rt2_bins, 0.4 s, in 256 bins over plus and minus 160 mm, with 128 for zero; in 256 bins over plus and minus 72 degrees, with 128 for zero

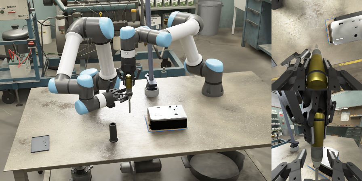R 451 -222 245, -50 87 -1, 87 50 0, 56. L 440 -202 299, 0 0 -100, 26 97 0, 37. Camera 2127 -376 1045, -90 11 -43, 14 99 -3

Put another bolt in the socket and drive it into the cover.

0 146 95 129 128 128 128 88 128 128 128 128 128 128 175
